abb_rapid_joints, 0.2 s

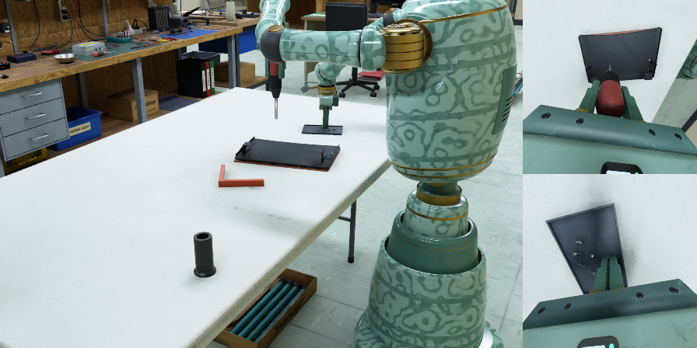R joints 96 45 -122 88 106 -65 -140, 503 -300 15, 0 0 -100, 37 -93 0, 2. L joints 96 10 -73 76 133 -133 19, 532 29 271, 0 0 -100, -100 9 0, 36. Torso joints 297. Base. Camera -323 1530 648, 48 -79 -38, -86 -51 -2
T_ROB_R: MoveAbsJ [95.6,45.2,-121.9,88.3,105.7,-65.0,-139.7], vmax, fine, tool0;
T_ROB_R: g_MoveTo 2.4;
T_ROB_L: MoveAbsJ [96.0,10.1,-73.4,76.4,132.6,-132.9,18.6], vmax, fine, tool0;
T_ROB_L: g_MoveTo 36.5;
Set_torso [297.0];
Set_base [0.0,0.0,0.0];

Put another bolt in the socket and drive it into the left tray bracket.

T_ROB_R: MoveAbsJ [96.9,46.0,-121.7,89.7,106.3,-66.3,-139.0], vmax, fine, tool0;
T_ROB_R: g_MoveTo 5.5;
T_ROB_L: MoveAbsJ [96.2,10.2,-73.3,76.7,132.7,-132.8,18.6], vmax, fine, tool0;
T_ROB_L: g_MoveTo 26.5;
